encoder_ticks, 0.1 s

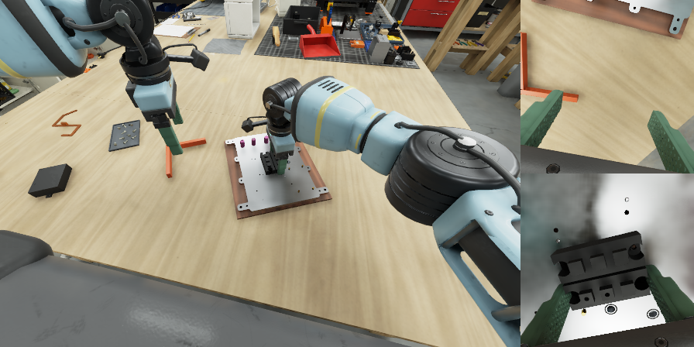R joints 116 -9 -98 43 -87 81 -63, 610 48 32, 1 0 -100, 91 42 1, 77. L joints 144 51 -103 108 -75 90 -10, 490 260 202, 0 0 -100, -90 -43 0, 90. Torso joints 346. Base. Head 12 52. Camera 208 16 480, 60 13 -79, 21 -98 0
3373,1949,927,2534,1053,2968,1329,77,3684,2634,879,3276,1190,3077,1938,90,346,0,0,2048,2184,2640

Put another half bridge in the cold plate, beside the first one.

3373,1949,927,2535,1052,2967,1329,91,3684,2634,879,3276,1190,3077,1939,90,346,0,0,2048,2183,2640
